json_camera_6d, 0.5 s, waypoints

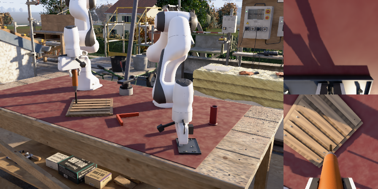R -408 -124 1730, 2 97 25, -68 20 -70, 34. L 176 215 1289, -1 96 28, 2 -28 96, 9. Camera 1341, 1 -96 -28
{"right": {"position": [-0.408, -0.124, 1.730], "rotation": [0.731, 0.153, -0.665, -0.682, 0.199, -0.704], "gripper": 0.034}, "left": {"position": [0.176, 0.215, 1.289], "rotation": [-1.000, -0.014, 0.016, 0.019, -0.280, 0.960], "gripper": 0.009}}

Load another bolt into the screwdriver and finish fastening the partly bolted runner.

{"right": {"position": [-0.410, -0.123, 1.730], "rotation": [0.731, 0.149, -0.665, -0.681, 0.202, -0.704], "gripper": 0.025}, "left": {"position": [0.176, 0.215, 1.289], "rotation": [-1.000, -0.014, 0.016, 0.019, -0.280, 0.960], "gripper": 0.009}}
